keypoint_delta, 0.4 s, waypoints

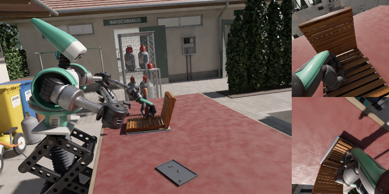R -119 341 1150, 96 28 2, -28 93 25, 13, tips 18 27 107, 17 67 108, 6 43 74, -10 40 66, -21 39 59. L -16 427 1245, 0 93 -38, -100 -2 -5, 2, tips 18 -33 107, 18 -56 108, 6 -44 66, -10 -42 59, -21 -41 53. Base. Camera 481, -2 22 97, 100 9 0

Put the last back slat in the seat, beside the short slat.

R500500500501496499499504501t500500500i500500500m500500500r500500500l500499499 L501518505502496491493496490t501495497i501505498m500500500r500500500l501500500 B500500500
